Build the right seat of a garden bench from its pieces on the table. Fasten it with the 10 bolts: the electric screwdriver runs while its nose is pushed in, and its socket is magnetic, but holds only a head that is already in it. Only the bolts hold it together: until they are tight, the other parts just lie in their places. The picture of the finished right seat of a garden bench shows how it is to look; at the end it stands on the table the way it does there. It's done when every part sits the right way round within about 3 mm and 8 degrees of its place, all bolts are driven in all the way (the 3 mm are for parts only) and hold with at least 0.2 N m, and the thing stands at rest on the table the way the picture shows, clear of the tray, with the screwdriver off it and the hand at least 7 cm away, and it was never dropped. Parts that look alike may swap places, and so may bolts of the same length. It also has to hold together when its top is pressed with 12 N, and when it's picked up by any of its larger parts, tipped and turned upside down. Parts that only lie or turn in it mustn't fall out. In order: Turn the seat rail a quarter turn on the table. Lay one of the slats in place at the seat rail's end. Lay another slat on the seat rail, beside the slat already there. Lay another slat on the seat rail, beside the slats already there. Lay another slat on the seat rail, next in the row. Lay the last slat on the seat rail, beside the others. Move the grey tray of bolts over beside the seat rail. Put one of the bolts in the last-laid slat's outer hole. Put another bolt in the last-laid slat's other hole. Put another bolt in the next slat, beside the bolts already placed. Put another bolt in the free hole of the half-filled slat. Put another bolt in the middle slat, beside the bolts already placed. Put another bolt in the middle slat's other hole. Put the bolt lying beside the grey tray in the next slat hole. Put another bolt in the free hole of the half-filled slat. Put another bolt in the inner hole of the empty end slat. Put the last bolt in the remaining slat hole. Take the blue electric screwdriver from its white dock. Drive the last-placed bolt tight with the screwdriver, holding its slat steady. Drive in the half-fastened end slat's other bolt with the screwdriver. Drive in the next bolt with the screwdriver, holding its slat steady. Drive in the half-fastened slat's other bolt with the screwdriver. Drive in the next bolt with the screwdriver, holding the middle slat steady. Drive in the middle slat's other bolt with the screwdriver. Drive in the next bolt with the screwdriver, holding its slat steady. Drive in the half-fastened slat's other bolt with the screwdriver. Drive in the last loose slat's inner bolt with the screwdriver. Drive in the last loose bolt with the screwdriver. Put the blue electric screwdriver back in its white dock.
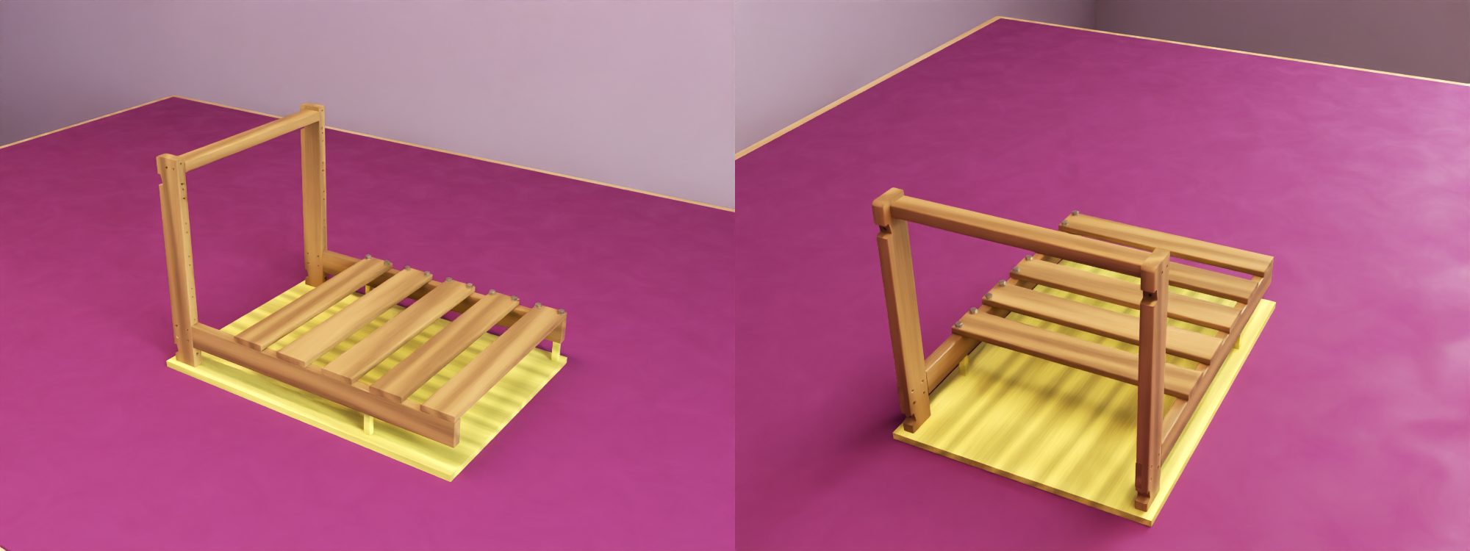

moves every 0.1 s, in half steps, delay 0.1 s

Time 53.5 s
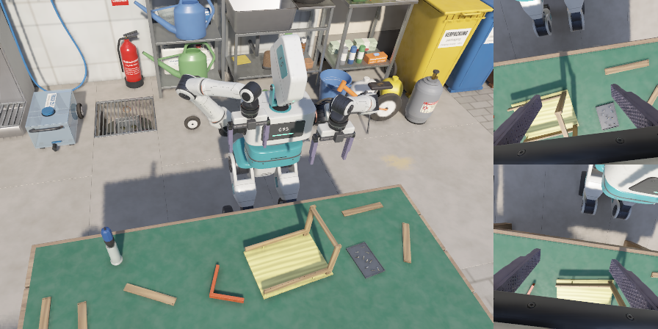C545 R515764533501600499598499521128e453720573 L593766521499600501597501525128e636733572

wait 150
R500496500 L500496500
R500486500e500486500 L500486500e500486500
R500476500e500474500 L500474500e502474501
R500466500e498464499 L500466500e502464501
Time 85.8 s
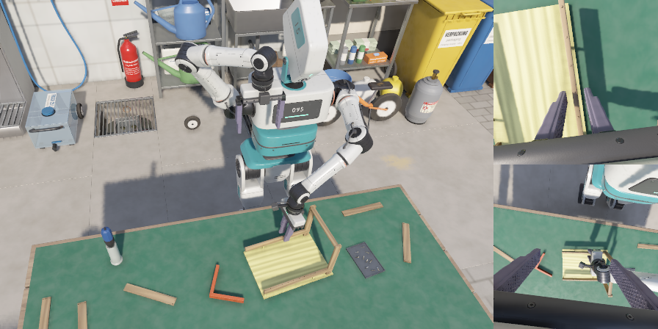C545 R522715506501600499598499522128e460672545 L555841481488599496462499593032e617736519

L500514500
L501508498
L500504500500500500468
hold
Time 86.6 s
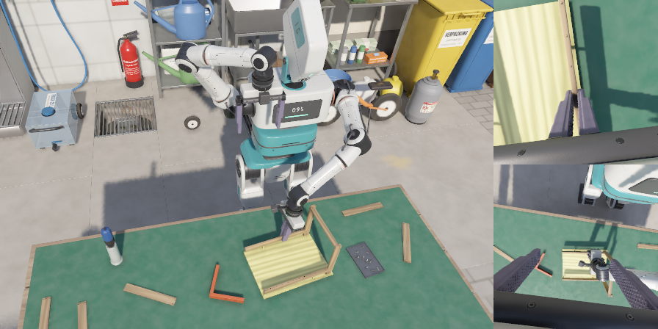C545 R522715506501600499598499522128e460672545 L555844481488599496462500593009e616738519

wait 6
L502500501500502500500
L504500501500506500500
L509500503500512500500
L515502505500520500500
L521502506500528500500
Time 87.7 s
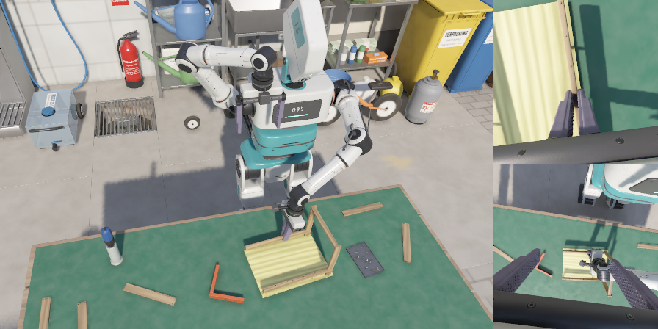C545 R522715506501600499598499522128e460672545 L557844481488599496468500595009e617738519

L527502508500534500500
L534502506500542500500
L537502503500548500500
L539502499500552500500
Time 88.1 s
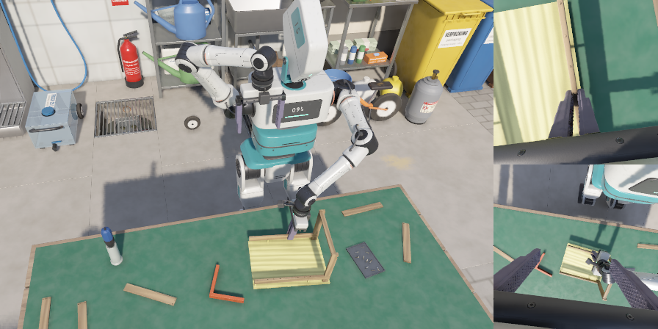C545 R522715506501600499598499522128e460672545 L563844482487599499495500600009e623738519

L537504497500554500500
L536504494500554500500
L533504491500556500500
L531504486500556500500
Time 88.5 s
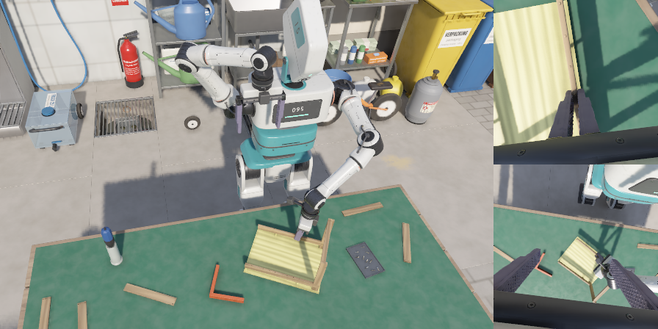C545 R522715506501600499598499522128e460672545 L571844481488599504533500594009e629740520

L528502482500556500500
L525502479500558500500
L521502478500556500500
L515502476500554500500
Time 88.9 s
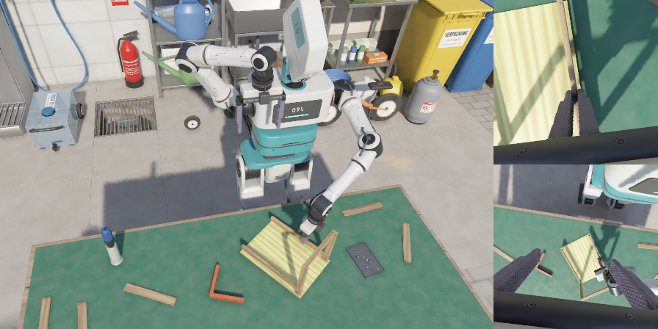C545 R522715506501600499598499522128e460672545 L577844477490599509569500573009e630744521

L511502474500554500500
L506502477498550499500
L502500477498544499500
L501500479498538499500
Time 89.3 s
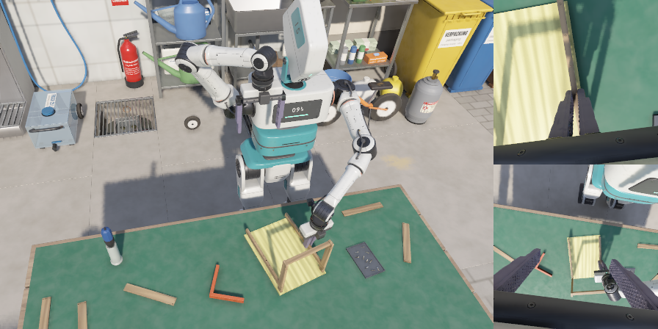C545 R522715506501600499598500522128e460672545 L580844472494599512591500542009e625747520

L500500483498530499500
L501500485498522499500
L502502490498516499500
L499502496
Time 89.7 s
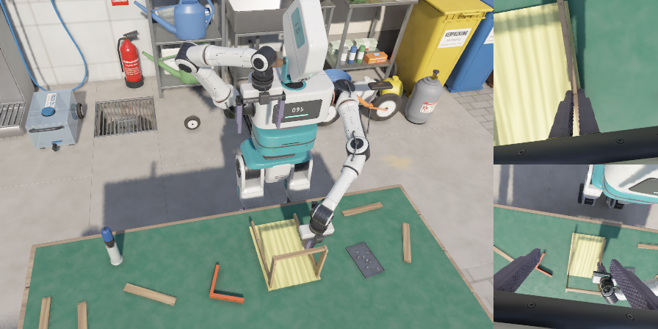C545 R522715506501600499598500522128e460672545 L580844469497599513597500524009e620749520

hold
L499502497498504499523
hold
hold
L500502500
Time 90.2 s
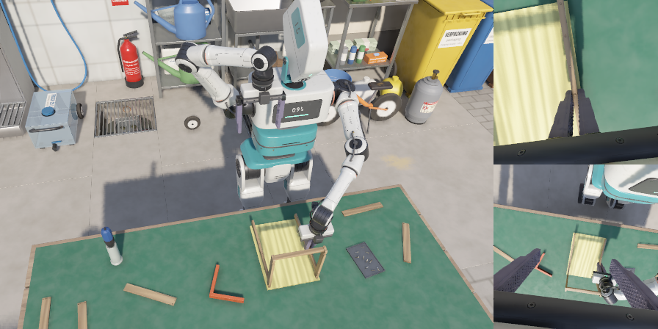C545 R522715506501600499598500522128e460672545 L580844468497599513598500522010e618750520

hold
hold
hold
hold
hold
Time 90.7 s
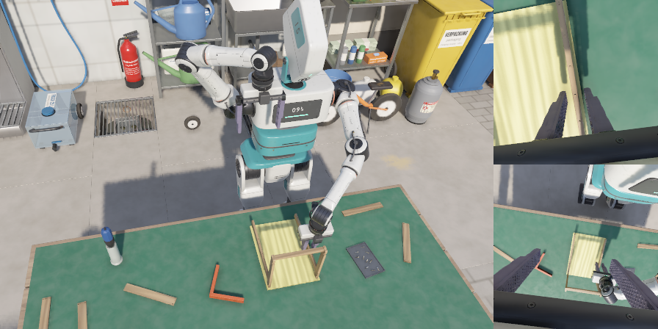C545 R522715506501600499598499522128e460672545 L580844468497599513598500521032e619750520

hold
L500494500
L501484498
L500470500
L499454502
L499444502
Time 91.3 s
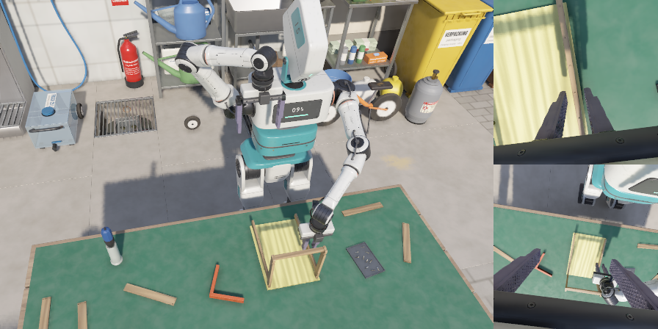C545 R522715506501600499598499522128e460672545 L580841468497599512598500521032e620747520

L502442501
L502450501
L500462500
L499478502
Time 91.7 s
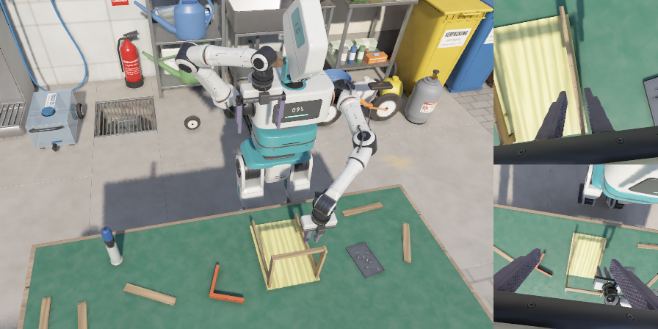C545 R522715506501600499598499522128e460672545 L580829468497599512598500521032e624740520

L499492502
hold
hold
hold
L500500500
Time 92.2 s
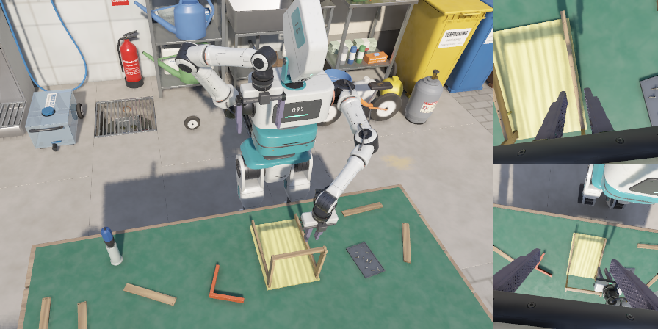C545 R522715506501600499598499522128e460672545 L580826469497599513598500521032e624738520

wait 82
L505496504500496500500
L514488509500490500522
L529478521500482500500e548466509
Re500500500 L543468533498474499500
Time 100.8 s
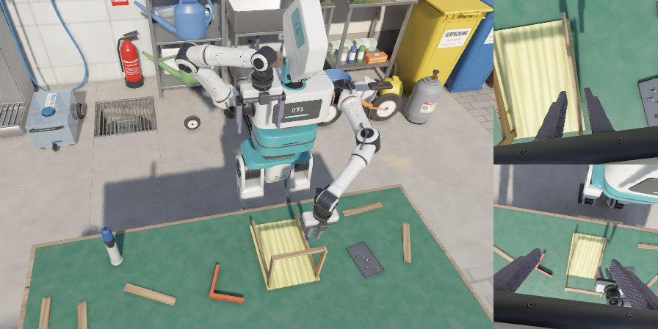C545 R522715506501600499598499522128e460672545 L581825469497599512597500524032e627737520

L554460543498466499500e584450526
L561456554500458500500
L564452553498456499500
L565458556500456500500
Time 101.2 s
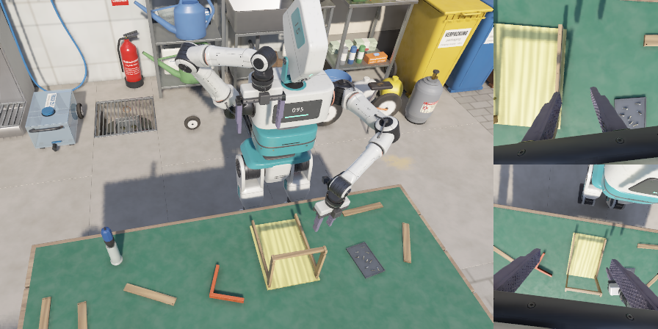C545 R522715506501600499598499522128e460672545 L593816479494599509588500548054e645726526

L566466554500456500500
L566476552501454498500
L566486554503454499500
L565496556502456501500e560484562
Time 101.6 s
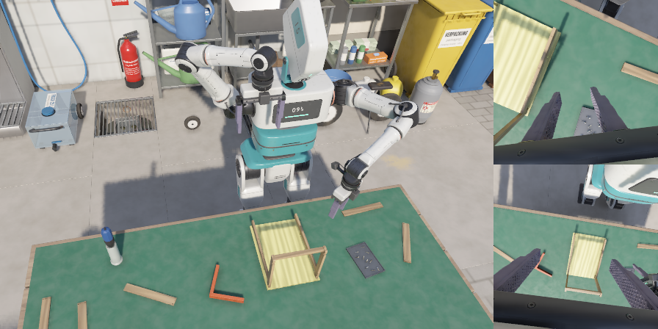C545 R522715506501600499598499522128e460672545 L607808491492600505566501575054e663718538

L566508554500456500500
L566520554502456501500
L564528553501456503500
L564536553501456503500
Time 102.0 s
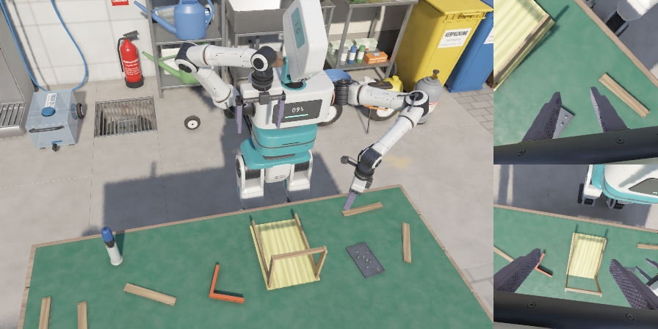C545 R522715506501600499598499522128e460672545 L622810503490599502536501593054e676716553

L564544553501456503500e549542575
L566552552502456501500e546560583
Re502500501 L572560554501456503500
L573564556501458503500e532556593
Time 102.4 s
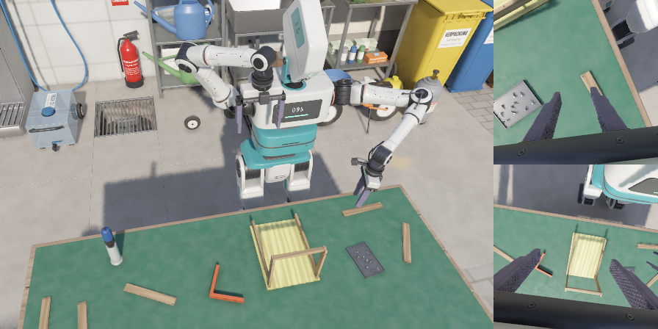C545 R522716506501600499598499522128e460673545 L636820515488599499502502600054e687725571

L563558549501462503500
L554554543502466501500
L538538529502476501500
L525524520502484501500
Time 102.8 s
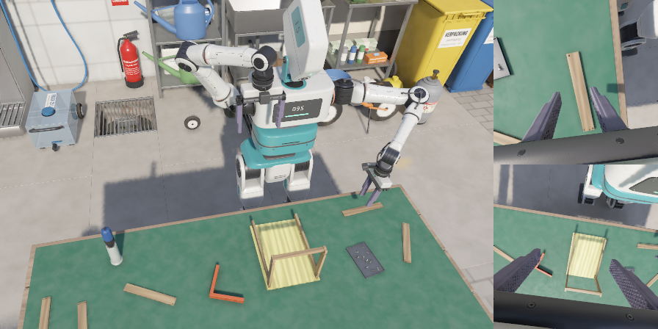C545 R522715506501600499598499522128e460671545 L651833526486599496472500596054e692735589

L514510509500492500500
L505502504
hold
hold
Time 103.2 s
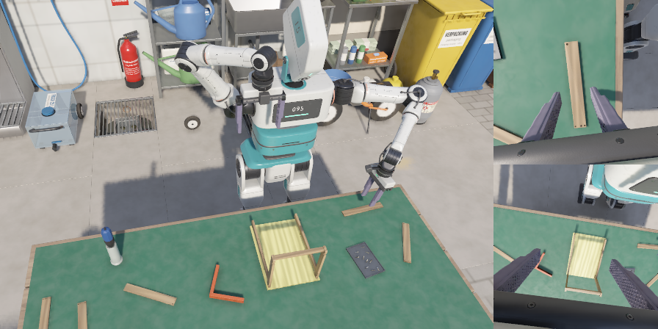C545 R522715506501600499598499522128e460671545 L654836529486599495465500594054e693736593

hold
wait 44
R502502501501502498500 L496504499499500502500
R503504499499504496460 L491510497499500504500
R506506496499508491460 L479522492498502506500
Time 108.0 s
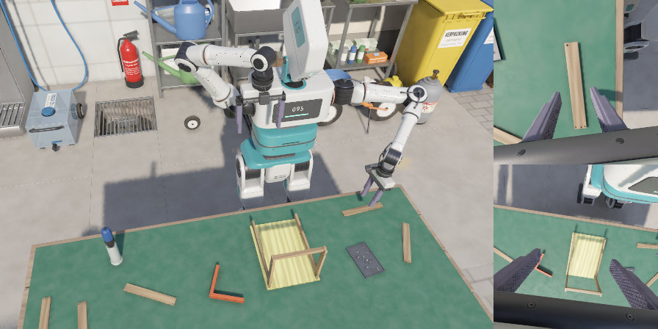C545 R522716506502600499598498521128e460671545 L654837529485599495465500594054e693736592

R508508495500512487460 L469530486497504509500e499518480
R509512493501514485500 L465536485496504511500
R512514491501516481460 L467540486497504509500
R513514494501518479460 L474534490497502508500
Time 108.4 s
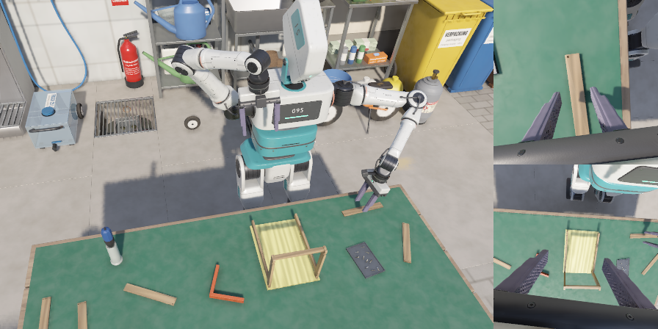C545 R524718504512599498599489511090e457675546 L647844526478597493468500595054e692739588

R511516493501520479468 L482528496498500506500
R512516491501518481500 L492522497497500503500
R512518491502518482500 L498518499
R512518491505518481500 L501510498
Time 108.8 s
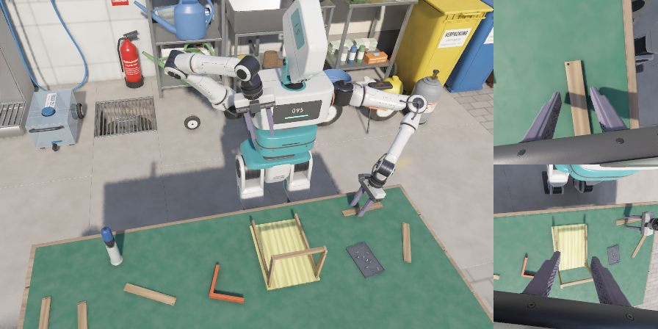C545 R526721502527596497596473497056e450680547 L644850525475597492468500595054e692741584

R512520491506518479500 L501506498500500500460
R514520492504518478500 L500502500500500500460
R514520490505516481500 L499500502500500500460
R514522490505516481500
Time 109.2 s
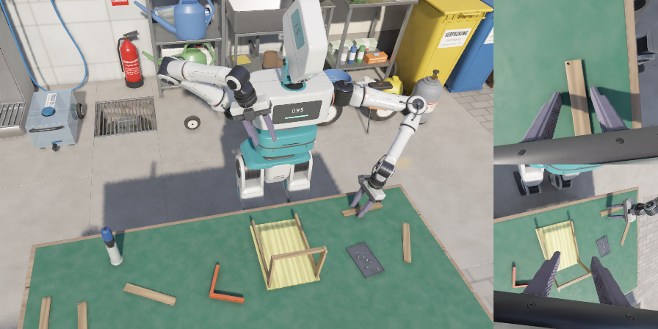C545 R529726501541591496589459483056e443686547 L644851525475596492468500595052e691742583

R514524490508516479500 L500500500500500500460
R512522491508516479500 L501500498500500500490
R511522493508516479500 L501500498500500500490
R511524493508516479500 L500500500500500500490
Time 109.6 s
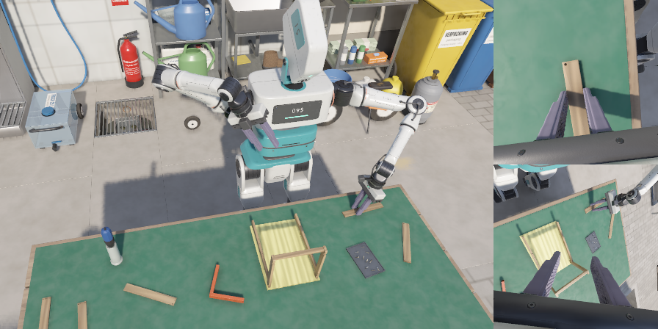C545 R531731498554584494579447469056e437694546 L644851525475596492468500595029e691742583

R509526493509516480500
R509528493511514481500 L500494500
R509532493509514480500 L500486500
R509534493510514478500 L496474499
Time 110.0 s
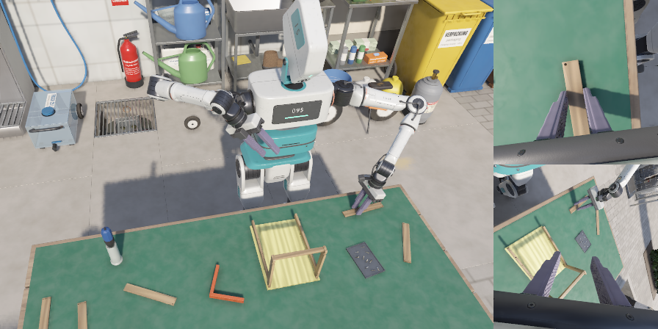C545 R533738497566575494565438456056e431704546 L644850525475596492468500595029e692742583

R511532493512512479500 L492462499501496503500
R511534493512512479500 L481448493505488508500
R512536491511512481500 L469440486509478516500
R514534492513512481500 L453430477513468522500
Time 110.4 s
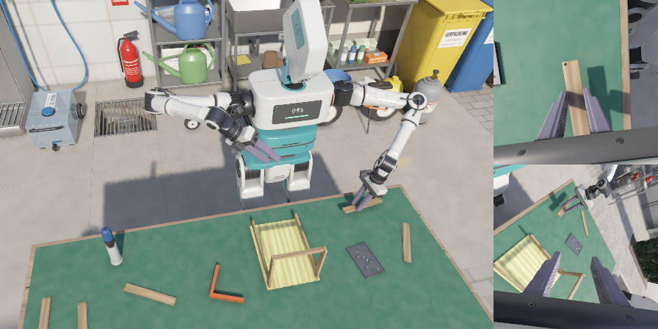C545 R535746495577563493549433445056e426719545 L641840523471595492462496592029e692740586

R514534492514512479500 L441422468518460528500
R511536493514510479500 L430422464522454533500
R506538494514510479500 L423426466526452535500e495488473
R507538492514510479500 L419428464528454536500
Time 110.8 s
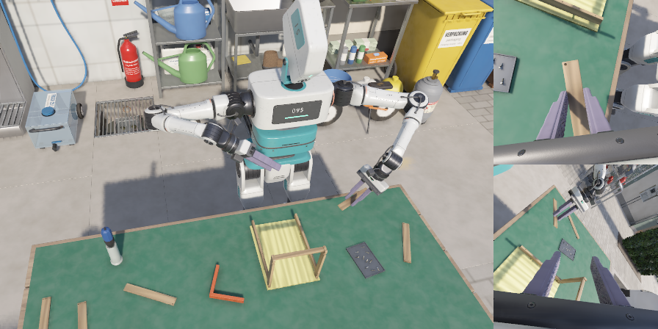C545 R538754494586551492534433434056e424738544 L626823517453588494438472573029e692738583

R509538493516508480500 L419432464529454536500
R509540493516508480500 L421436465534456536500
R509542493516508480500 L424440464536460535500
R509542493516506480500e517556530 L424446462539462533500
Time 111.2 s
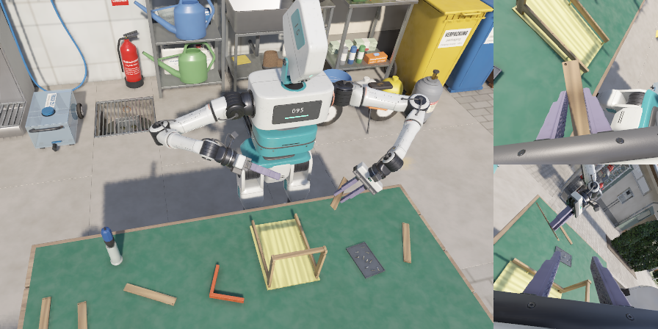C545 R540763492593537491518437424056e427759547 L608808509433574494430440538029e690736576

R508542490516506480500 L425452460541464534500
R506540494513506481500 L427456461543466535500
R506534496512504485500 L429460461545468534500
R503524497508502490500 L426464463548472532500
